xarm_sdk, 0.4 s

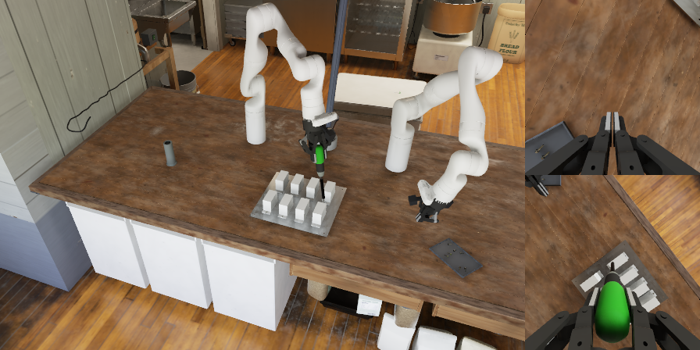R 465 78 283, 10 19 -98, 78 -62 -4, 34. L 450 459 91, -16 -27 -95, -88 -40 26, 2. Camera 1689 368 1190, -72 -30 -62, -36 93 -3
right.set_servo_cartesian([464.6, 77.5, 283.1, -177.8, -12.1, 51.2])
right.set_gripper_position(341)
left.set_servo_cartesian([450.4, 458.9, 90.6, 164.5, -10.3, -63.0])
left.set_gripper_position(20)

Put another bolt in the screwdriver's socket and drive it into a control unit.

right.set_servo_cartesian([501.2, 57.9, 284.4, -180.9, -5.0, 73.4])
right.set_gripper_position(244)
left.set_servo_cartesian([455.5, 530.3, 83.2, 176.0, -0.7, -39.4])
left.set_gripper_position(60)
